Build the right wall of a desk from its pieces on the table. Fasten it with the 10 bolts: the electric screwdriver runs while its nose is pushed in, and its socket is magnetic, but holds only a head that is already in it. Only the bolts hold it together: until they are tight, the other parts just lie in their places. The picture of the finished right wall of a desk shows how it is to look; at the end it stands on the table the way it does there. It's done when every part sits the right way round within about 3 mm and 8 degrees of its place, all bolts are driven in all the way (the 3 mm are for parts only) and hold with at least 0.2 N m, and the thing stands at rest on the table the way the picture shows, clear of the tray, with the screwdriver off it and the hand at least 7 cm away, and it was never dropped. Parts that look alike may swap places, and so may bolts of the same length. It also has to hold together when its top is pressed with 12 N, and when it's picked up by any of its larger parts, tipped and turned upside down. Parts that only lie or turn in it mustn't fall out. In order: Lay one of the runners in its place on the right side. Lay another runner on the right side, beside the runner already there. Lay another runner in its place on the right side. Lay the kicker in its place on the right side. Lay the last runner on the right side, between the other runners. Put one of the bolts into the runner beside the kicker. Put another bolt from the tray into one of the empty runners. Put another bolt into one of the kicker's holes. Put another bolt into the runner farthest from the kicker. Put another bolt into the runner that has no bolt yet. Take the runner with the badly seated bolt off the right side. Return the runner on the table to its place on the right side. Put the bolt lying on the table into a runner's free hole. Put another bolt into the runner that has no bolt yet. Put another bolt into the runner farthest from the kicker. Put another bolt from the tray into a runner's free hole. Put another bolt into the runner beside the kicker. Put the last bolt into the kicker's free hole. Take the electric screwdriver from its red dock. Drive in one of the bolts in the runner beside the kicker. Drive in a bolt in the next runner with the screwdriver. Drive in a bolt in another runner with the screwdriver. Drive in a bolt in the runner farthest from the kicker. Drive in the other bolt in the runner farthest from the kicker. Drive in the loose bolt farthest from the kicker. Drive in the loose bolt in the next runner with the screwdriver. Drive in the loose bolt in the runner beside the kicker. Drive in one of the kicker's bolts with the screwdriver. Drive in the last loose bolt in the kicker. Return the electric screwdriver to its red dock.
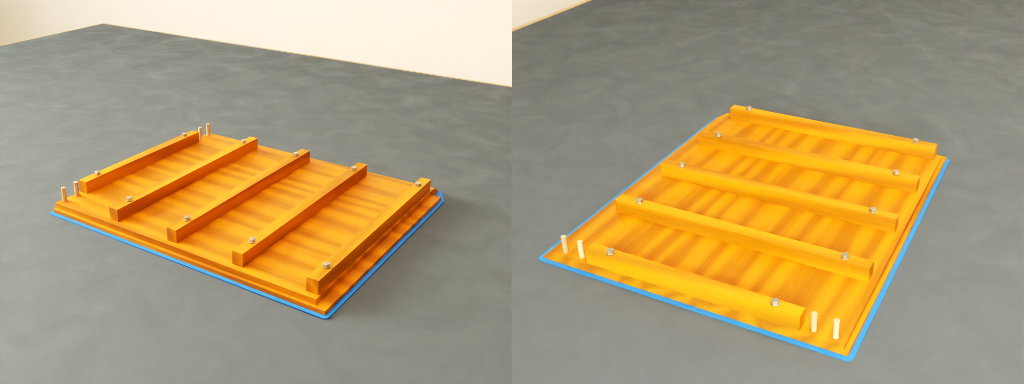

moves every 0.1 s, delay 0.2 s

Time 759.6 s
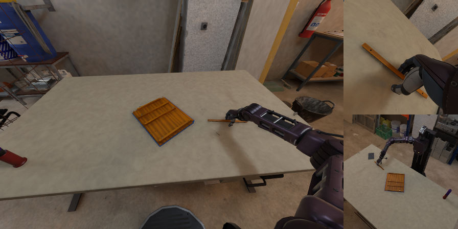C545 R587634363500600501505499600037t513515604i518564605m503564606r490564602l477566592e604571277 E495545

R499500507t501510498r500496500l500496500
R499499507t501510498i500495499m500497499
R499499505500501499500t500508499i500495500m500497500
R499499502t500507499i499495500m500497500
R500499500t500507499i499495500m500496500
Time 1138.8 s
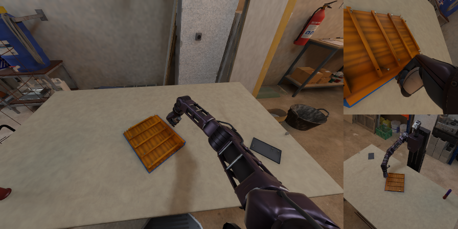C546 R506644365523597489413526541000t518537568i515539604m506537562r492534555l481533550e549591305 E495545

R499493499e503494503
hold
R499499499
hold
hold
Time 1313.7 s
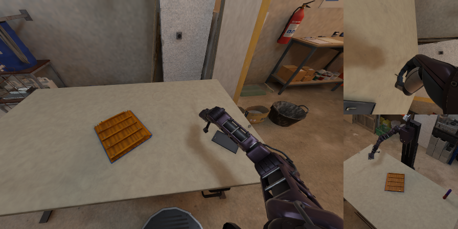C545 R556636368545586524444507582000t515534590i516544591m505537557r492535550l482534546e581599283 E495545

B509571503
B509572503
B509573502
B509571502
Rt501502499 B510570502
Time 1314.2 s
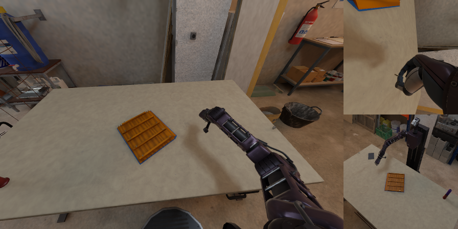C545 R556636368545586523444507582000t515534590i516544591m505537557r492535550l482534546e581599282 E495545

B509569503
B509567503
B508565502
B508561502
B508557502
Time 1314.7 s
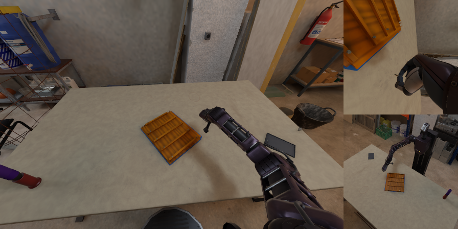C545 R556636368545586523444507582000t515534590i516544591m505537557r492535550l482534546e585599282 E495545

B507552502
B506547502
B505541502
B505535501
B504530501
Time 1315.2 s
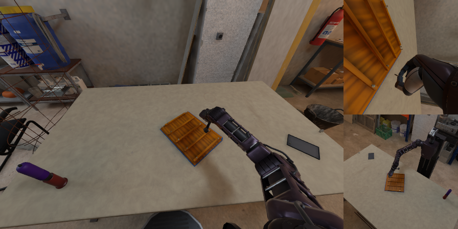C545 R556636368545586523444507582000t515534590i516544591m505537557r492535550l482534546e583599282 E495545

B503523501
B502516500
B501510500
hold
hold
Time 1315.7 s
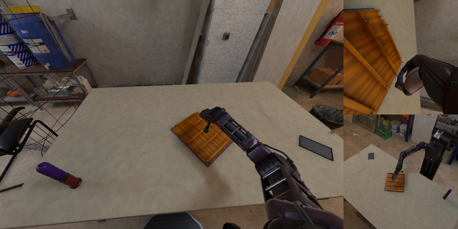C545 R556636368545586523444507582000t515534590i516544591m505537557r492535550l482534546e585599282 E495545

hold
hold
hold
hold
hold
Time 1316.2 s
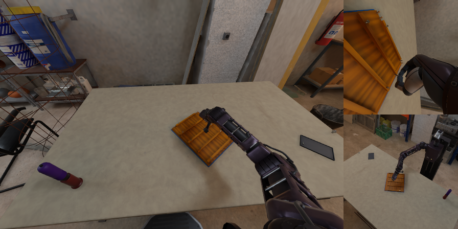C545 R556636368545586523444507582000t515534590i516544591m505537557r492535550l482534546e585599282 E495545

hold
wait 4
R500500501501501499500
R500500504502501497500
R501500508504502494500
R502500512506503492500
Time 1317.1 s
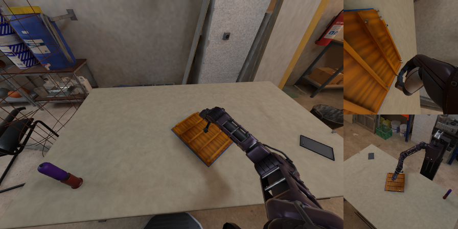C545 R556637369546585524444507583000t515534590i516544591m505537557r492535550l482534546e584600283 E495545

R503502515507504489500
R503503517508505487500
R502504518508505486500
R500505517508505485500
R499504516508505484500
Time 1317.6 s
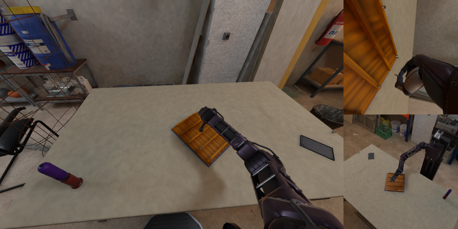C545 R559638378567568530454507588000t515534590i516544591m505537557r492535550l482534546e576602287 E495545

R497504515507504485500
R497505514506503485500
R497505513506503485500
R497506510505503488500
R497506508504502491500
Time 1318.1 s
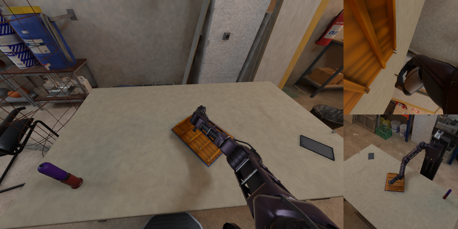C546 R559640386583546531462509592000t515534590i516544591m505537557r492535550l482534546e562603293 E495545

R498505504503501494500
R499503501502501496500
R499501500
hold
hold
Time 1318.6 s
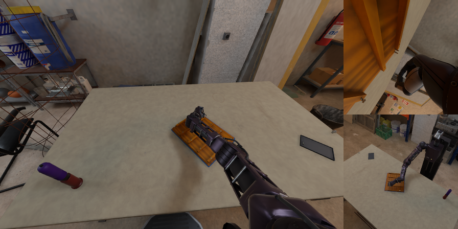C546 R559642389588536530465508593000t515534590i516544591m505537557r492535550l482534546e555603295 E495545

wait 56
R499501499501500501500
R499503498502500503500
R499504498502500504500
R499503499502500503500
R499502499
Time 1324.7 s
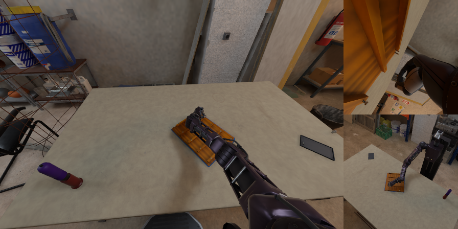C546 R559644388587539531465505593000t515534590i516544591m505537557r492535550l482534546e555604295 E495545

hold
hold
hold
R500499499
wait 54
R499501499t500502499i501497499
R499505499
R499508499
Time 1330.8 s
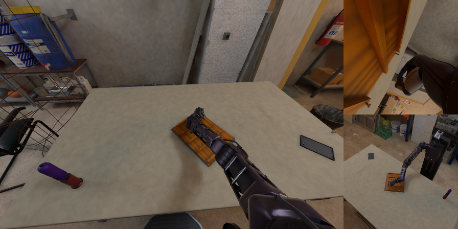C546 R559645388587539531465504594000t515534590i516544591m505537557r492535550l482534546e555604295 E495545

R498508500
R498506500
R499504499
R500502499
hold
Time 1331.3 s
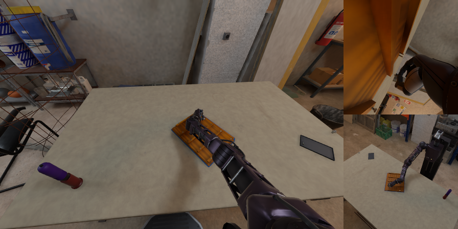C546 R558649388587539531465504594000t515534590i517544592m505537557r492535550l482534546e552604295 E495545

hold
R499499499
hold
Re496505496
hold
hold
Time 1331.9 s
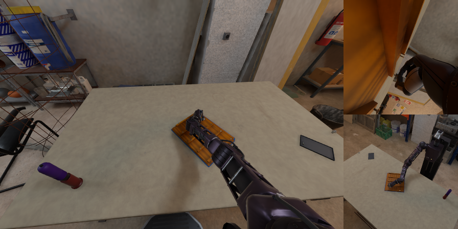C546 R559649388587539531465504593000t515534590i517544592m505537557r492535550l482534546e551605294 E495545

hold
hold
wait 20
R499499499502500502500
R499499499504500505500
R499499499504500505500
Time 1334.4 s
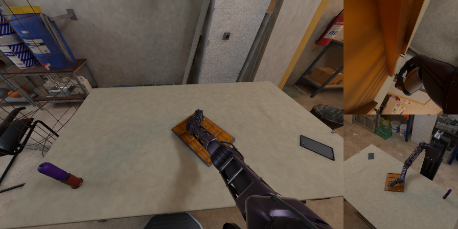C546 R558649388586540531465502594000t515534590i517544592m505537557r492535550l482534546e551606294 E495545

R500499499503500504500
hold
hold
hold
hold
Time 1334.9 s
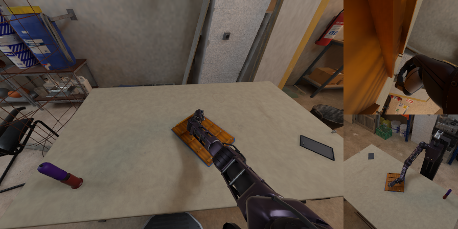C546 R558649388584544533465496593000t515534590i517544592m505537557r492535550l482534546e553607293 E495545

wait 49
R500500499
hold
R499500499
R499500499
R499500499i500498499
R499501499t500501500i500499500
Rt500499500i500501500
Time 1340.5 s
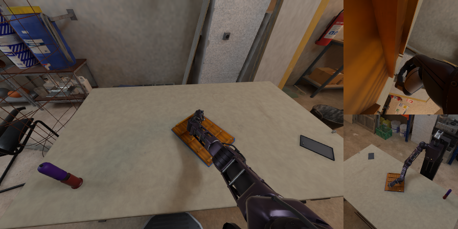C546 R559650388584544533465496594000t515534590i517544592m505537557r492535550l482534546e553607293 E495545

Rt500496500i500504500
Rt500492500i499509500m500500502r500500502l500499501
Rt500494500m500500503r500499504l500499503
Ri499505500m500500504r500499504l500499503
Rm500500503r500499503l500499503
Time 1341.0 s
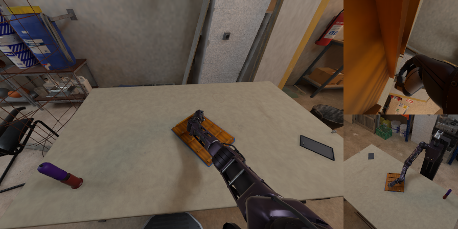C546 R559650388584544533465496593002t515529590i516550592m505537558r492535551l482534546e552607293 E495545

Rm500500503r500500502
hold
hold
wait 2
Re492507495
hold
